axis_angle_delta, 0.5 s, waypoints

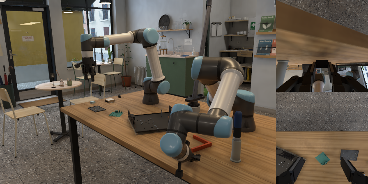R 673 -354 300, 0 0 -100, 0 -100 0, 85. L 647 481 38, -75 -32 -58, 39 -92 1, 30. Camera 1423 1109 567, -61 -76 -22, -78 63 -3

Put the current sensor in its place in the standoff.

right position: 0.0 0.0 0.0
left position: -6.4 -12.5 3.9; rotation: -0.21 -0.94 -0.26 32.9; gripper: 1.9
